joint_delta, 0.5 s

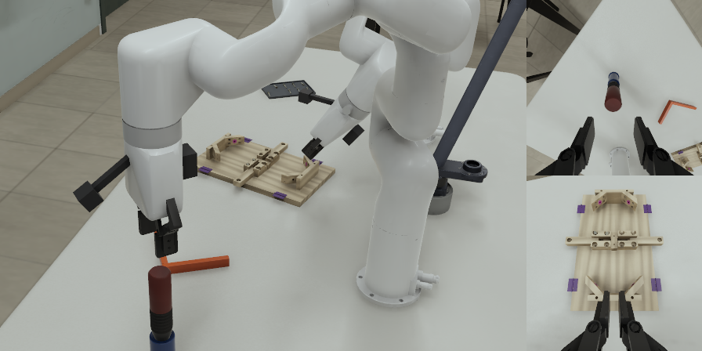R joints 55 0 17 142 -48 48 125, 273 12 108, 53 -15 -84, -29 -96 0, 11. L joints -20 1 -27 103 0 76 -4, 387 686 306, 0 0 -100, 69 -73 0, 52. Camera 65 1464 896, 19 -84 -51, -97 -24 4

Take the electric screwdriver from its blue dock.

R494524495503468482524500 L498506499545501446500500
